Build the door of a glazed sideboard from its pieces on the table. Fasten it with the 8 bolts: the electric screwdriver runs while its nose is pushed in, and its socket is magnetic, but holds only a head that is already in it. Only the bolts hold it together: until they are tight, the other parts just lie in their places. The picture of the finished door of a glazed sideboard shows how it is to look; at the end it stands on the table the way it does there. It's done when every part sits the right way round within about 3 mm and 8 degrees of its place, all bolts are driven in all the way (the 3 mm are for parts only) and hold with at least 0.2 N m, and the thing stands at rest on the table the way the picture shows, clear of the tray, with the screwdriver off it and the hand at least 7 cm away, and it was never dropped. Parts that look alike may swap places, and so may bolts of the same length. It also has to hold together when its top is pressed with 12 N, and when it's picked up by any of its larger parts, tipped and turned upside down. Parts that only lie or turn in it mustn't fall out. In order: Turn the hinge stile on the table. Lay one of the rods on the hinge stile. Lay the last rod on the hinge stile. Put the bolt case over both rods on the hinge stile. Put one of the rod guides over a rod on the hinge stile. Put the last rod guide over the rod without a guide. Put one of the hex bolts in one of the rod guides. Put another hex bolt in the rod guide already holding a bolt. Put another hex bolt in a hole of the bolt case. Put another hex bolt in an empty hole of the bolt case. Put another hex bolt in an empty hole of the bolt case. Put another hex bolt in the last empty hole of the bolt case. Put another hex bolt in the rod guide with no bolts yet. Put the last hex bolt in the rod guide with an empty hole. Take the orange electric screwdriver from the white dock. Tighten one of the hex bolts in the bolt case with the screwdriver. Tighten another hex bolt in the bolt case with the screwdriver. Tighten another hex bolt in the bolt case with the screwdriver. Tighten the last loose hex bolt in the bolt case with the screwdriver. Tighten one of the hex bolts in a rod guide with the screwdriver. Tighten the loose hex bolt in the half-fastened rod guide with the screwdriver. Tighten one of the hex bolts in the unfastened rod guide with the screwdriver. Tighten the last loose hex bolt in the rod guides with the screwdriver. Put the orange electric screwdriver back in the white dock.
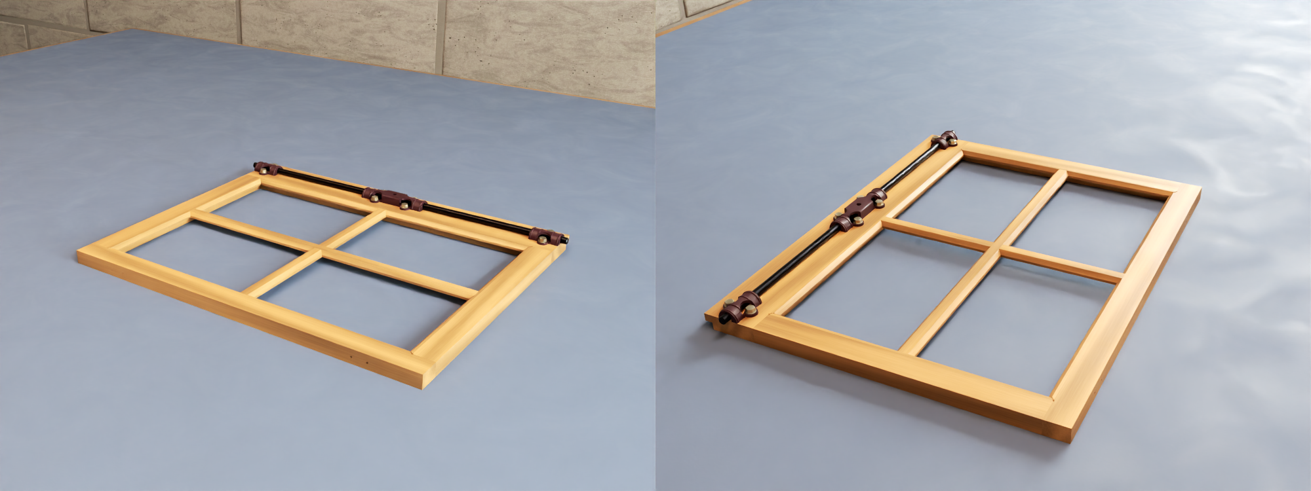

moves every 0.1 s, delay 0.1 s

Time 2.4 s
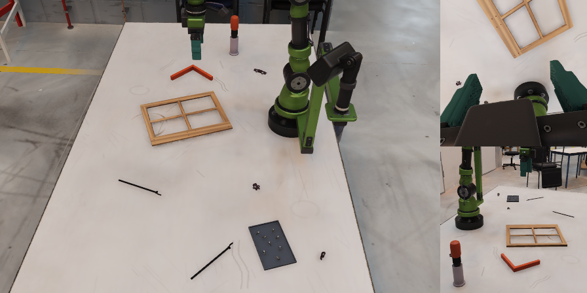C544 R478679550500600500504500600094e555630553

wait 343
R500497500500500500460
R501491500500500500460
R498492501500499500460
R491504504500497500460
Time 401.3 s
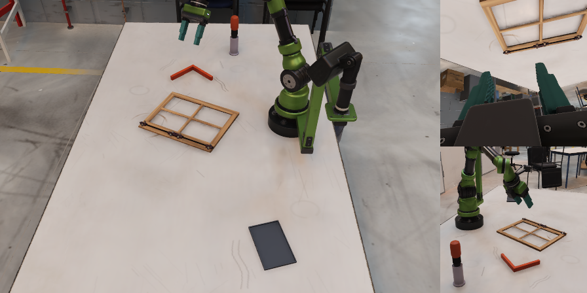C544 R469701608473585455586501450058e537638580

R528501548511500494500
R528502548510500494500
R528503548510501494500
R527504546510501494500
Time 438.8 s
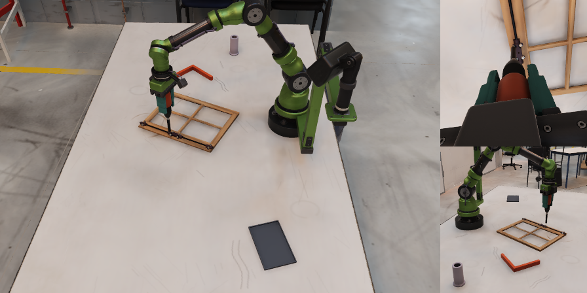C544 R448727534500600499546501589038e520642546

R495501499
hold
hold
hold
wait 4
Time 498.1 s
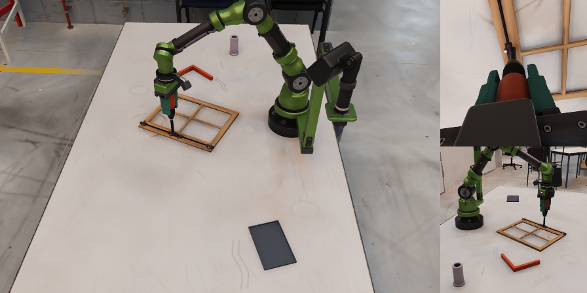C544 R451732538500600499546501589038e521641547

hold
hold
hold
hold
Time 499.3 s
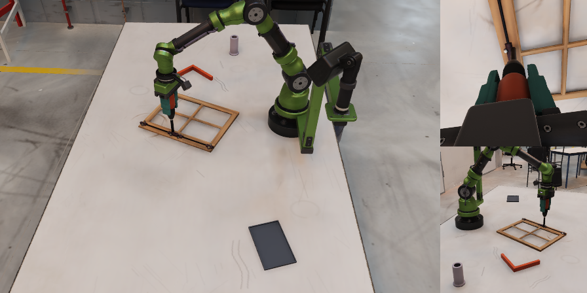C544 R451732538500600499546501589038e521641547

hold
hold
hold
hold
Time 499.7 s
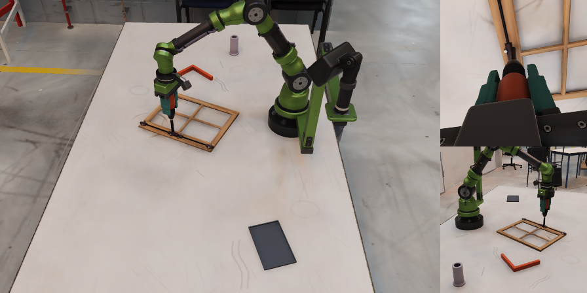C544 R451732538500600499546501589038e521641547

hold
hold
hold
hold
hold
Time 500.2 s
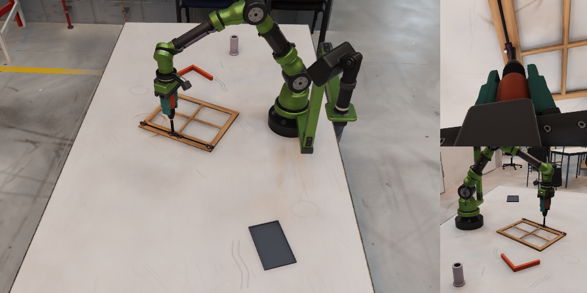C544 R451732538500600499546501589038e521641547

hold
hold
hold
hold
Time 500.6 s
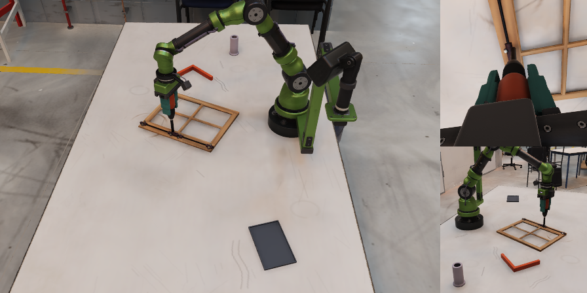C544 R451732538500600499546501589038e521641547

hold
hold
hold
hold
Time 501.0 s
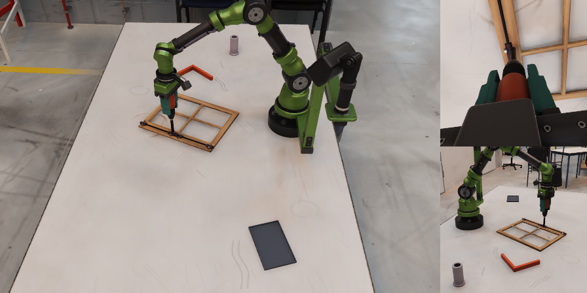C544 R451732538500600499546501589038e521641547

hold
hold
hold
hold
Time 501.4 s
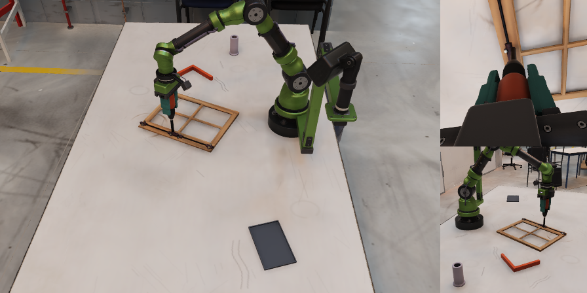C544 R451732538500600499546501589038e521641547

hold
hold
hold
hold
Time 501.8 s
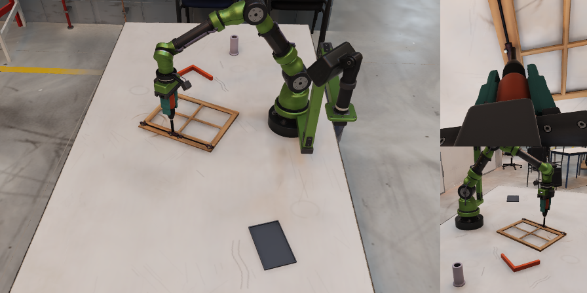C544 R451732538500600499546501589038e521641547

hold
hold
hold
hold
hold
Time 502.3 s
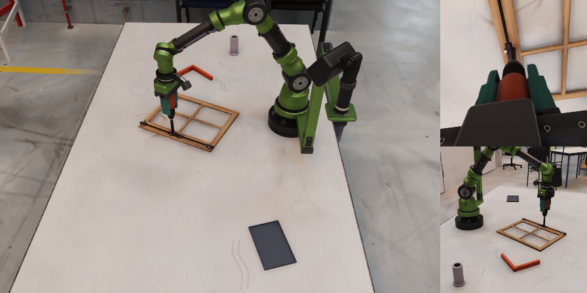C544 R451732538500600499546501589038e521641547

hold
hold
hold
hold
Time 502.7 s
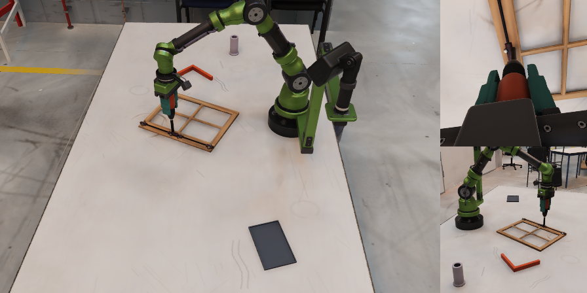C544 R451732538500600499546501589038e521641547

hold
hold
hold
hold
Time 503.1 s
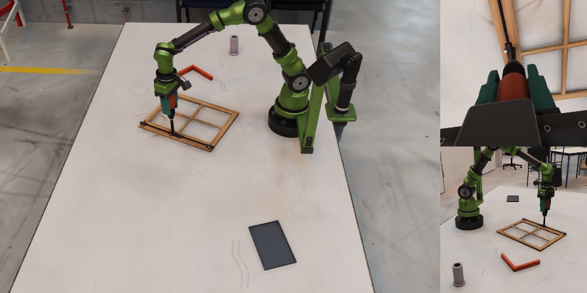C544 R451732538500600499546501589038e521641547

hold
hold
hold
hold
